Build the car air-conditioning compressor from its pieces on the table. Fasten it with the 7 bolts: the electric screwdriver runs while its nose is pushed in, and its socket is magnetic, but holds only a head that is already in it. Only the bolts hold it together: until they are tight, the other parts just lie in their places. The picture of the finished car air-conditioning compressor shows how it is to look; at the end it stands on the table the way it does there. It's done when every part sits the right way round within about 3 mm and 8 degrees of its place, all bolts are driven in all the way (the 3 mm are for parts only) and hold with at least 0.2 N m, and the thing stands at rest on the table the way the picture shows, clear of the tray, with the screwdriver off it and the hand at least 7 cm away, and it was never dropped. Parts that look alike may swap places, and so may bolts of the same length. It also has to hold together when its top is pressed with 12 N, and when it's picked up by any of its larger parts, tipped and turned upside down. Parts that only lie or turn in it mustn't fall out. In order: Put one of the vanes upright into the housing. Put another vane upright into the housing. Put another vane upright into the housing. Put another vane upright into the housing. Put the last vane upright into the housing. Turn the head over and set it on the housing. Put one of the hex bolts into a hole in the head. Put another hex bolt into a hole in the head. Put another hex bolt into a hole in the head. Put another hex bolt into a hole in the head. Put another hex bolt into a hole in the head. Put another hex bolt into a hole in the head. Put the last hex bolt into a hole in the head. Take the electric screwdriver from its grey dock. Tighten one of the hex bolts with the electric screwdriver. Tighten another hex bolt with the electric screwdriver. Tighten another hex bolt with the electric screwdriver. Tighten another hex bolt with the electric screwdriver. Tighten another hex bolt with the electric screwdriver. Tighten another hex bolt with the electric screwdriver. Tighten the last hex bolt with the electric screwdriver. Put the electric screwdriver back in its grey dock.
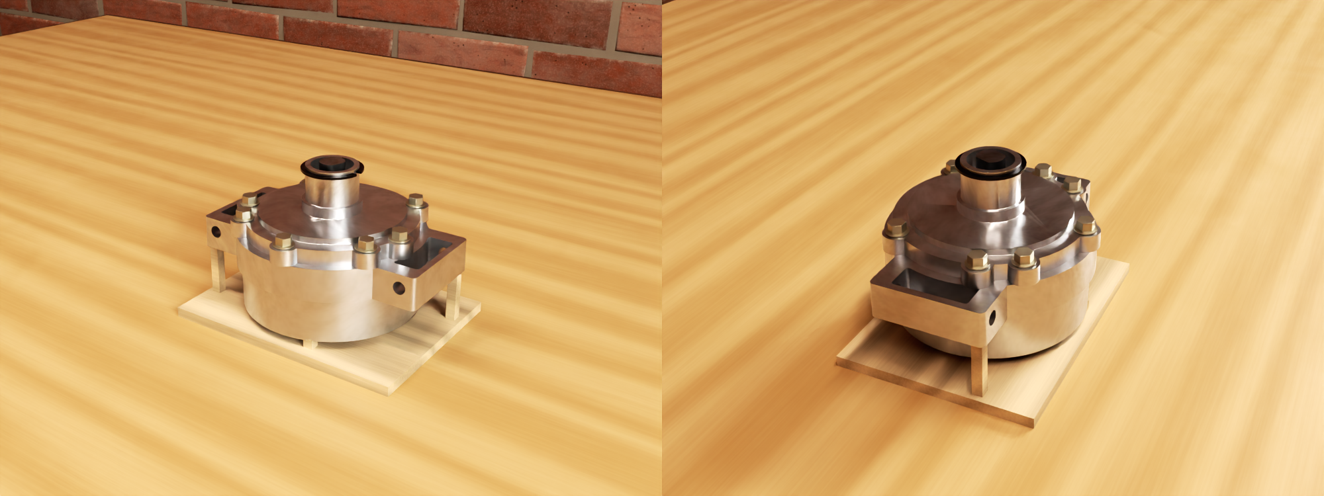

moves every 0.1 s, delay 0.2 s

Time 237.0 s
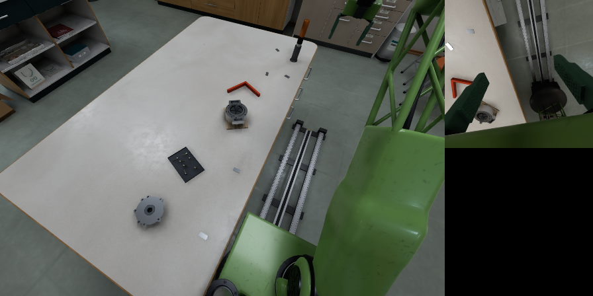C558 R633607457500600501589500454104e598509352 E527557

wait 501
E496499
E478497
E452494
E433492
E436492
E457494
hold
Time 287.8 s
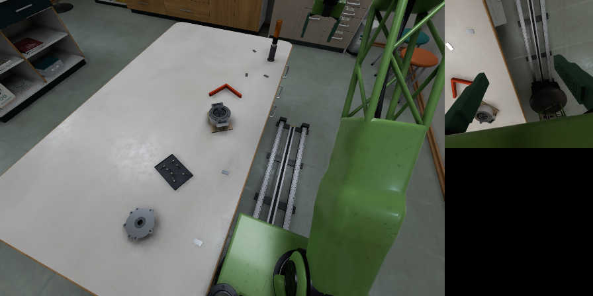C556 R597607474500600501595500468104e578509365 E519556

hold
hold
hold
hold
hold
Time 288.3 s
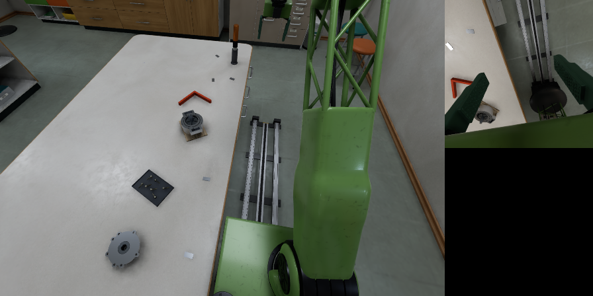C555 R559608485500600501599500483104e557510374 E510555

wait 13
R499501500
R496505503501497500500
R493511506503493500495
R489518510505489499500
R487523513506487499493
R485526515507485500500
R485527515507484501497
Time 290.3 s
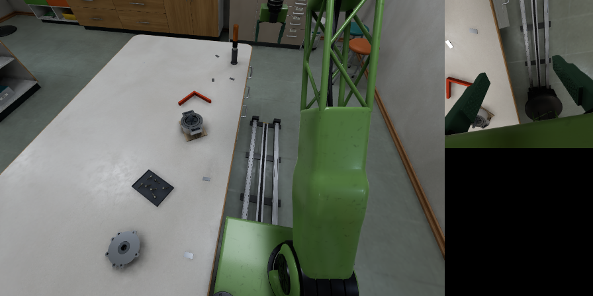C555 R555614488500600506600500495095e556511376 E510555

R483526514508484501500
R482526513508484501496
R482525512507483502500
R482526513507483502496
R482528513507484503500
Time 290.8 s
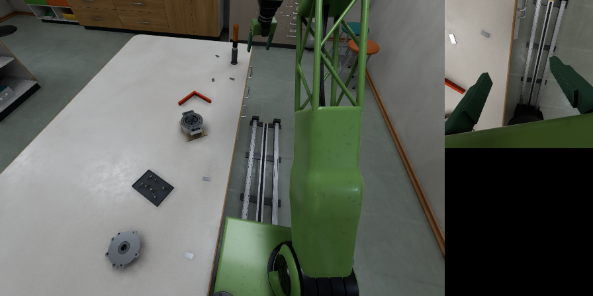C555 R546628496496598519597500524090e552515380 E510555

R481527513507484503496
R482525513507484503500
R481525513507484504495
R481526512506484505500
R481527513506484505496
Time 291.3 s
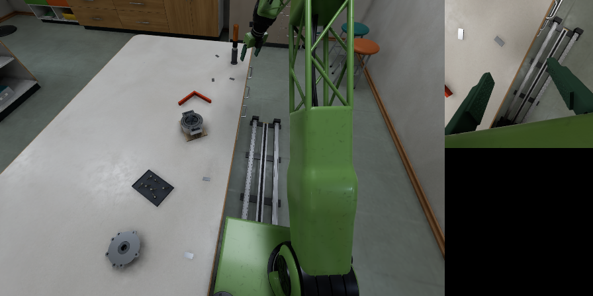C555 R537642503484595528585499552079e550522386 E510555

R480527513506484505500
R479525512506484505496
R480525512505483506500
R481525512504483506496
R483526510504485506500
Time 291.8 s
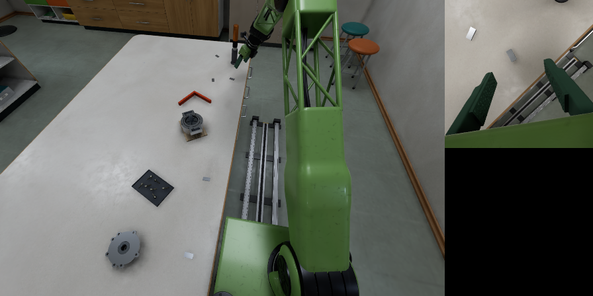C555 R526656509468590530566499575073e550533394 E510555

R484525508504487506500
R490524505502491504500
R496520503501496502500
R498513500
R499507500
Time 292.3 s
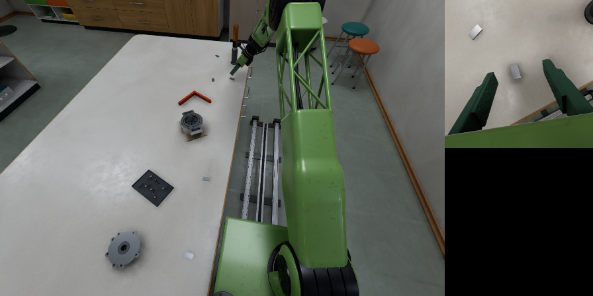C555 R519669513454585525547499588070e550548403 E510555

hold
hold
R500500500500499500500
hold
R500500500500500500500
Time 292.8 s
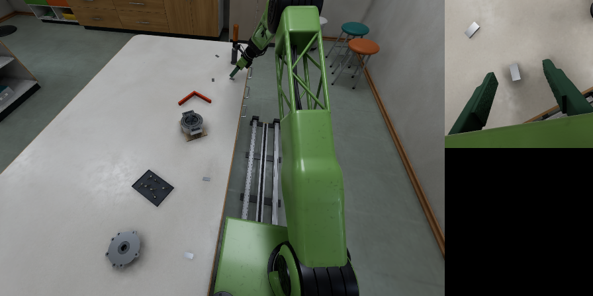C555 R518672513453585526547499588070e550550405 E510555

hold
hold
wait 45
R499502499500500500481
R497507498
R494513498500500500468
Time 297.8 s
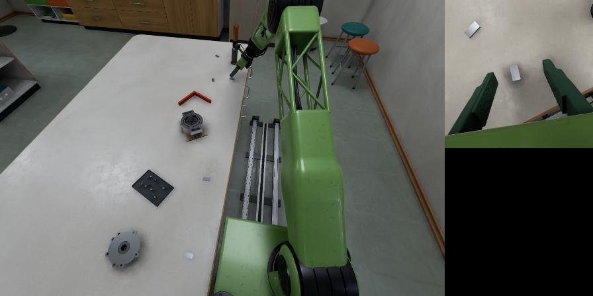C555 R518672513453585525546499589070e550550405 E510555

R494514499
R495512499500500500492
R496508498
R497505498
hold
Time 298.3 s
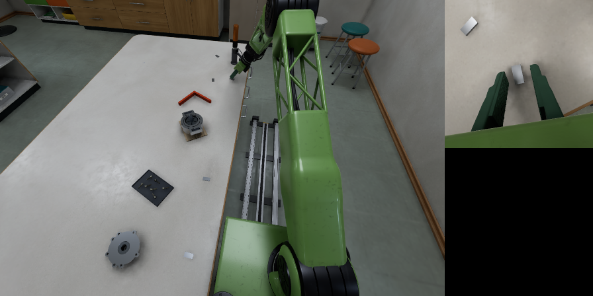C555 R516678512453585525547499589034e549553406 E510555

hold
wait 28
R500500500500500500492
R499501500
R499502500
R499503500
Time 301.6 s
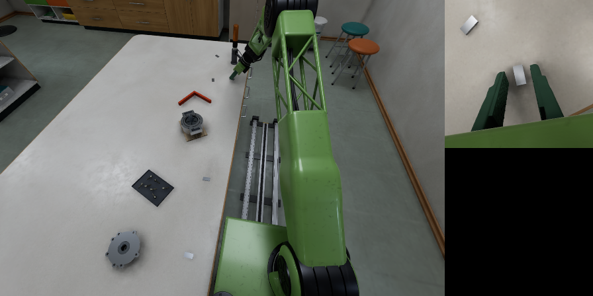C555 R515679512453585525547499588032e548553406 E510555

R499503500500499500500
R499503500
R499503500
R499503499
R499503499
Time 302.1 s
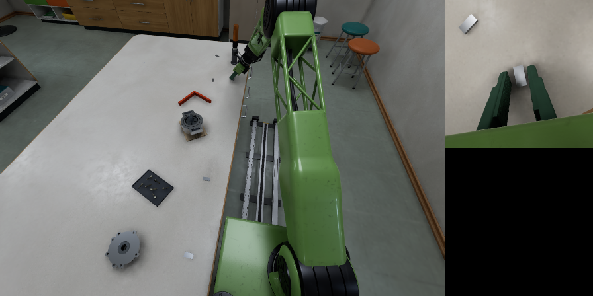C555 R515680512453585525546499589026e548555407 E510555

R500503500
R500503500
R500503500
R500503500
R501503501
